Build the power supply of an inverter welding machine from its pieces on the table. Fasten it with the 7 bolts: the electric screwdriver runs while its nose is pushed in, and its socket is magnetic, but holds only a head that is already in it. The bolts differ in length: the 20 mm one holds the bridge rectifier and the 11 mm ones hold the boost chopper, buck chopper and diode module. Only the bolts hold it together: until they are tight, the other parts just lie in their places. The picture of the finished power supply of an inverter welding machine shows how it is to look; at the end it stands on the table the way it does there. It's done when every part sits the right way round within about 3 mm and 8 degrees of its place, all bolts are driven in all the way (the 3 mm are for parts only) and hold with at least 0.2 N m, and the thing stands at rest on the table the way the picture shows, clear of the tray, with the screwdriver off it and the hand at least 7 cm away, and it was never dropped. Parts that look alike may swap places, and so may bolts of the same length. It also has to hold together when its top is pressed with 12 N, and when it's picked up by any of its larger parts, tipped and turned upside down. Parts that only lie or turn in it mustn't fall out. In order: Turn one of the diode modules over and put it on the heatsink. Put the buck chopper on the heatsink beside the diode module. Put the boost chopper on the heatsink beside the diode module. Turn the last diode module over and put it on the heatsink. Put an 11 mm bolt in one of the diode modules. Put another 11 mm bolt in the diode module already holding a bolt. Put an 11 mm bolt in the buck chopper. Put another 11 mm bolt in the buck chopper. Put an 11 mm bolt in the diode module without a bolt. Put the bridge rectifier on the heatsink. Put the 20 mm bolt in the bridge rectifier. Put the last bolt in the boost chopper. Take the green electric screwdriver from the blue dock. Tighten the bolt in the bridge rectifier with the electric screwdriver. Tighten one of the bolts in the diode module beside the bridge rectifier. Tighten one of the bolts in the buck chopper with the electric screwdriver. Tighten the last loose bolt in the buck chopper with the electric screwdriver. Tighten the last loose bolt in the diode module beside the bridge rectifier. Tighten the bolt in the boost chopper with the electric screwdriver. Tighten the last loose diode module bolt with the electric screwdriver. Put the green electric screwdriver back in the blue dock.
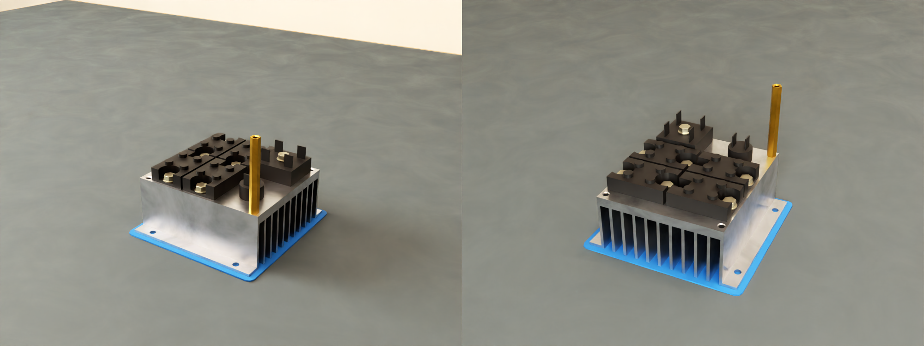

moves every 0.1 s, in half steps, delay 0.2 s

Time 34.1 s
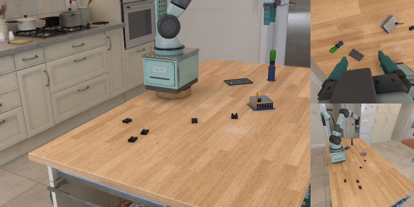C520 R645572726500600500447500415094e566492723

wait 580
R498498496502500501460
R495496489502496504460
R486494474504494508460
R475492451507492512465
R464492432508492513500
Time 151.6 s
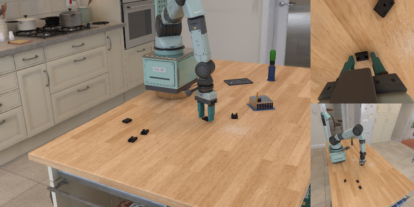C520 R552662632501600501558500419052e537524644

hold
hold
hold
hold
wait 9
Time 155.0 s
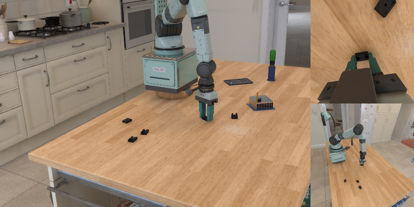C520 R552662632500600500559500419037e538524645

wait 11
R500492500
R500482500
R505462503500496500500
R512440508500490500500
R529424515500482500500
R546418522500476500500
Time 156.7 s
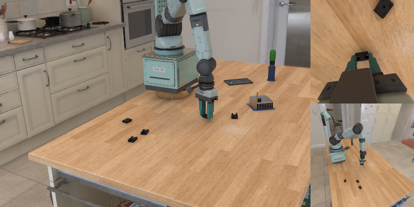C520 R553656632500600500561500420037e534517648

R565424530500470500500
R579432537500468500500
R587448543502468501500
R590462545503468499500
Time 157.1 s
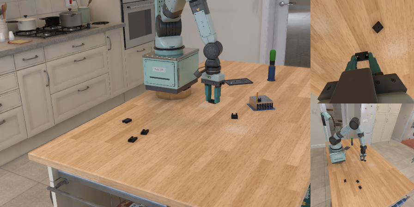C520 R564639638500600500575500433037e533506656

R595472545501468498500
R598480545500468500500
R598488545500466500500
R597496547501466498500
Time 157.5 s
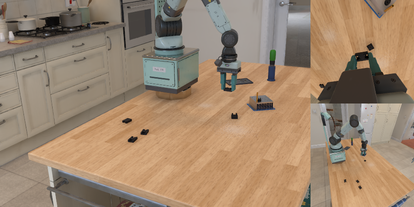C520 R584631647500600500588500453037e541505660

R598506548501466498500e556532500
R598514548500466500500
R592524546500466500500
R590532545498466499500
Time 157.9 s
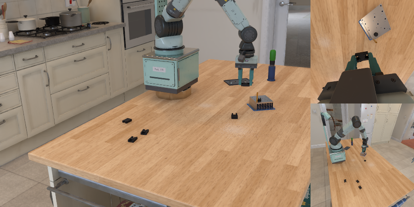C520 R605631656500600501597500477037e554512660

R578540539499468497500
R563546531501472498500
R541548521500478500500
R523542513498484499500
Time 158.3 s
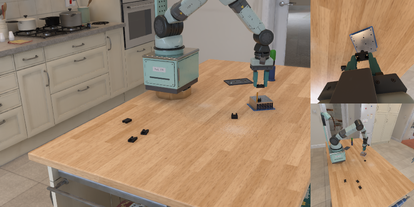C520 R623638665500600501600500501037e567523661

R511534505498490499500
R504522501500496500500
R499510497
hold
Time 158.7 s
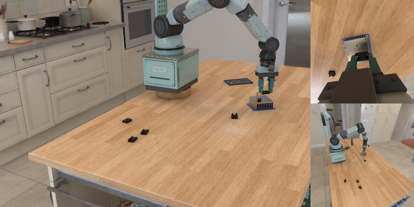C520 R628647667499600500599500511037e572529661

hold
hold
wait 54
R500504500
R502510501
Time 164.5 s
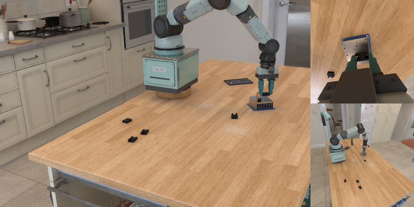C520 R628647667499600501599500512037e572529661

R502516501
R502518501502502501500
R502516501
R500512500500500500500
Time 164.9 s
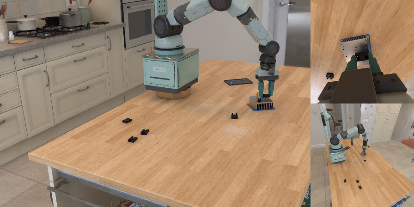C520 R628650667499600501599501511037e573532661

R500508500
R500506500
R500506500
hold
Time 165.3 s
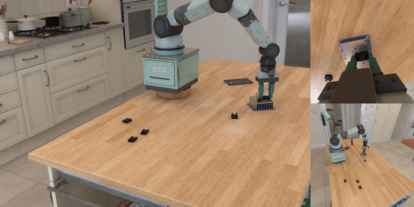C520 R628652667499600501599501511037e574533661

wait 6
R500504500
R500502500
R500500500
R500500500500500500514
R500500500500500500507
hold
hold
hold
hold
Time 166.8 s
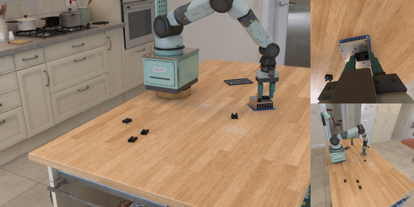C520 R628652667499600501599501511044e574533661

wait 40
R500492500
R498482499500502500500
R496458495500508500500e479474495
R493436488500514500508
R481418475500522500500
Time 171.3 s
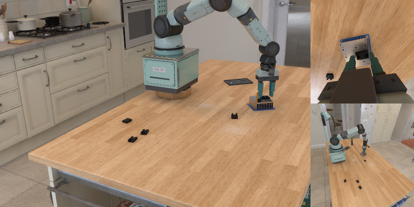C520 R628648667499600501600501509044e572530660

R466414465500528500500
R452420453500532500500
R444430444502534501500
R438442435502534501500
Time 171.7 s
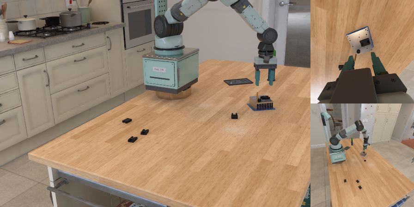C520 R621630660500600501599500489052e561517661

R435454429500534500500
R429460427500534500500
R425464432500532500500
R420468433500532500500
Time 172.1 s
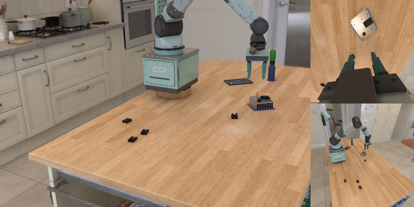C520 R609620647500600501594500467052e549509660

R416472435499532502500
R414478439501530503500
R414484439502530501500
R412488440500530500500
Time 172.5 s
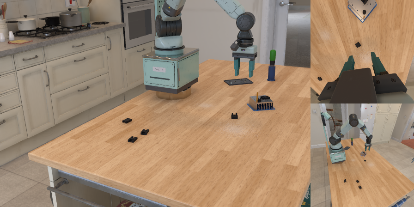C520 R589613632500600501582500443052e533502660

R410490441499530502500e445492496
R410492441500530500500
R407496441500530500500
R404500439500530500500
